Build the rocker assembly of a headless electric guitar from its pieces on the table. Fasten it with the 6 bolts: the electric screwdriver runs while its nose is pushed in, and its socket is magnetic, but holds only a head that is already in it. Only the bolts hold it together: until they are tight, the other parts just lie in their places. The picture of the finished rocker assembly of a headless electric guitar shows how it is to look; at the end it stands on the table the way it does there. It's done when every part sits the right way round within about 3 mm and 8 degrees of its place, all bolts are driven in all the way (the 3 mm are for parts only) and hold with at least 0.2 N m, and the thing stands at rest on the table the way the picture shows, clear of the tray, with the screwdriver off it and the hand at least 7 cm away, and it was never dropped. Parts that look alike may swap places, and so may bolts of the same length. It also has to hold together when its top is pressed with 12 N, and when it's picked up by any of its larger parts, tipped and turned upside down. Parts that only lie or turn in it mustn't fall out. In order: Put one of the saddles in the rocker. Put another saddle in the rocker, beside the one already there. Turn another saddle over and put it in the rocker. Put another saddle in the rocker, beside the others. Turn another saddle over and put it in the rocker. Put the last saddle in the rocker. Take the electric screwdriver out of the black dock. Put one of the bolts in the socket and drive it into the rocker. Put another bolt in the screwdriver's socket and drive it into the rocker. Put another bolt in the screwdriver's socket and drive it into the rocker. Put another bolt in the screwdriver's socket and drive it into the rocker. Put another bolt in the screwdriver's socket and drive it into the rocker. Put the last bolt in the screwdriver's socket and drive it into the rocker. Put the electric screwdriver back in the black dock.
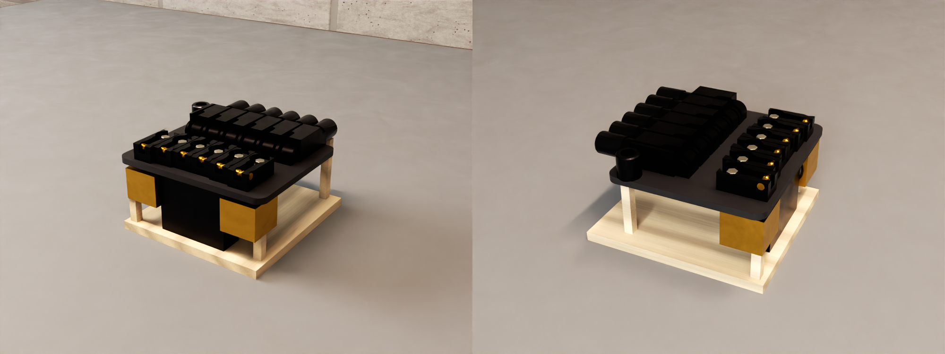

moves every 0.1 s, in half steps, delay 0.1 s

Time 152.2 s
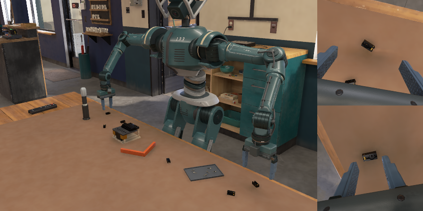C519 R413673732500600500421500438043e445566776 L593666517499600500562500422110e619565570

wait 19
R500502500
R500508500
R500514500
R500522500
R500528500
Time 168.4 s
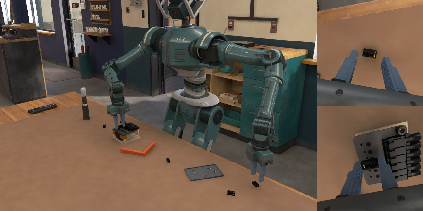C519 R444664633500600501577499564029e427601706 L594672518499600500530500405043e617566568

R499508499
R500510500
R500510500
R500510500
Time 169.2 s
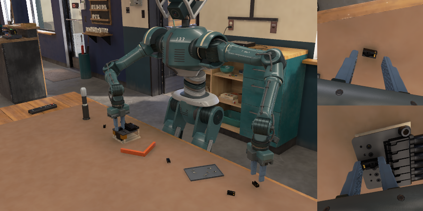C519 R444668633500600501577499564029e428602705 L594672518499600500530500405043e617566568

R500500500
hold
hold
hold
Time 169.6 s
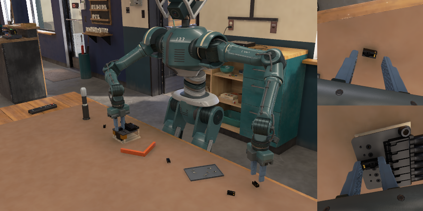C519 R444668633500600501577499564029e428603706 L594672518499600500530500405043e617566568

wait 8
R499500499500500500515
R499500499500500500505
hold
hold
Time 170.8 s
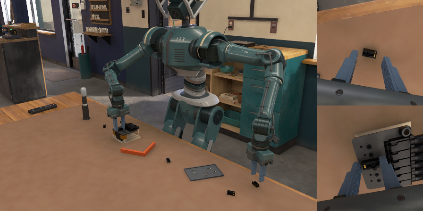C519 R444668633500600501577499564034e428603705 L594672518499600500530500405043e617566568

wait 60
R500496500 L500506500
R500492500 L501512499
R500486500 L501520499
R500480500 L503526500
R500474500 L500526500
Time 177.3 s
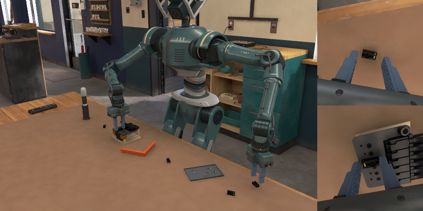C519 R444666633500600501577499564034e428602706 L594675518499600500530501405043e615567567

R500476500 L501522499
R500482500 L501516499
R500488500 L500510500
L499506501
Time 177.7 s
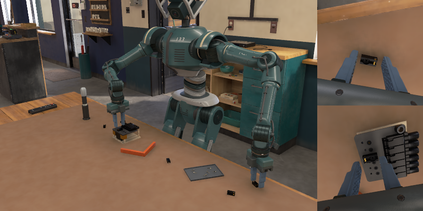C519 R444661633500600501577499564034e427600706 L595680518499600500530501405043e612569564

hold
hold
L499500499500500500460
L499500499500500500460
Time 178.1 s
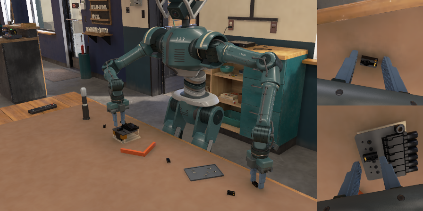C519 R444661633500600501577499564034e427600706 L594680518499600500530501405043e612569564

L500500500500500500460
L500498500500500500467
hold
L500500500
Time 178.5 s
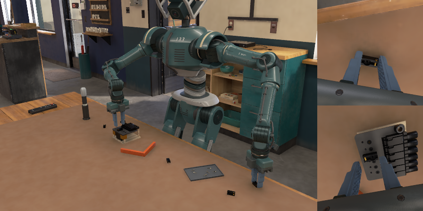C519 R444661633500600501577499564034e427600706 L594680518499600500530500405028e612569564

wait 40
R501498501500498500494 L500498500
R501496507500494500500 L499492501
R498494518500486500500 L497484503500502500500
R497490532500476500500 L494474505
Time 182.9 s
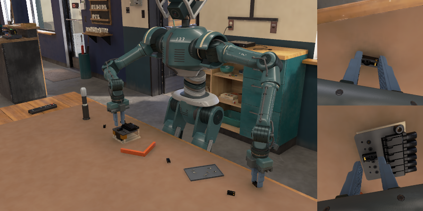C519 R444660634500600501576499565028e427600706 L594680518499600500530500405028e612569564

R498486542500468500500 L484466515500504500500
R499486550500464500500 L466464528500508500500
R499486552500462500500 L447466543500512500500
R496488555500462500500 L427468553500516500500
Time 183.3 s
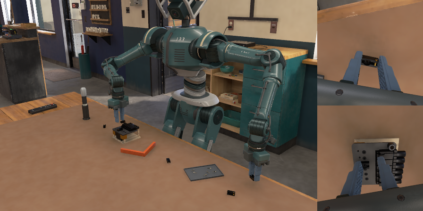C519 R444658642499600501560500580028e425597714 L591673522499600500526500404028e617566568

R496492555501462499500e492474553 L415468558500518500500
R496494555501462499500 L413470559500518500500
R496494552500462500500 L419472560501518501500
R497496551500460500500 L422476563503520500500
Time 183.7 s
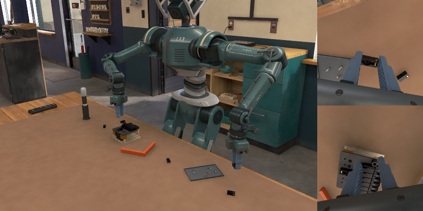C519 R443656653499600501536500593028e423592725 L574666533499600499514500401028e619565570

R497502551501460499500 L422478563501520499500
R497508554501462499500 L420480561500520500500
R496512555500462500500 L420484561501520501500
R496516555500462500500 L416486562501520501500
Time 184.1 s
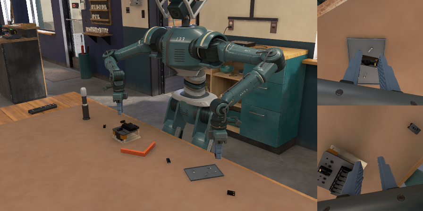C519 R442656664500600501508499600028e424589736 L558661546500600500500500400028e616565567

R496518552500462500500 L416488562500518500500
R497520554500462500500 L416488562500518500500
R497524554500462500500 L419488565500520500500e431512463
R499528552501460499500 L422488565500520500500
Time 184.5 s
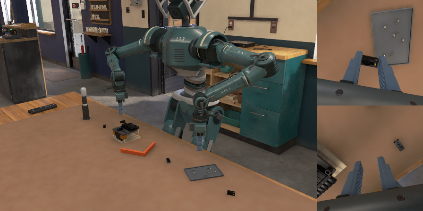C519 R441660676499600500479500598028e427585747 L540659559499600500486500401028e606569560

R497532551501460499500 L422490563500520500500
R496536552500462500500 L419492565503520500500e408514470
R498536548500468500500 L416492565501518501500
R498536537500474500500 L415494567500518500500
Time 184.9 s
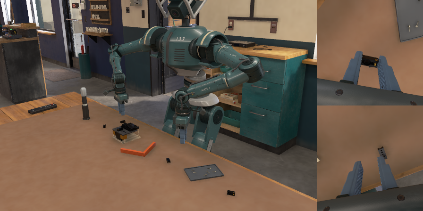C519 R441666687500600500452500588028e430582756 L523656573500600500471500404028e588572553

R499532523500482500500 L413496565500520500500
R499522511 L413496562500520500500e387512497
R501512504500498500500 L413494562500520500500
R501506501 L410494565501520501500
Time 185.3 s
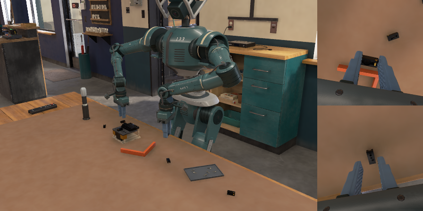C519 R441673692500600500441500581028e432582758 L505655586500600500458500409028e565575551

L413498568501520501500
L416502565500520500500
L417502564500520500500e400508539
L416504562500518503500
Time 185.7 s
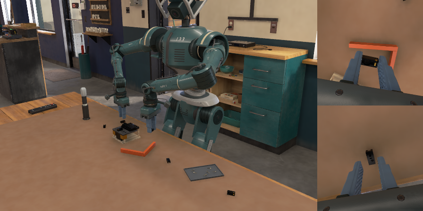C519 R441674692500600500441500580028e432583758 L487655600500600501445501416028e541578556

L416504562500518503500
L419504562500520500500
L419502562500520500500
L420508564501520501500
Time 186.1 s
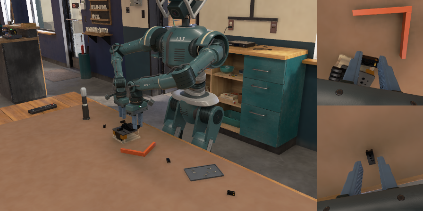C519 R441674692500600500441500581028e432582758 L469656613500600500434500425028e522581566

L426512561501518501500e433508569
L435516551499516501500
L449518536499512501500
L469526520
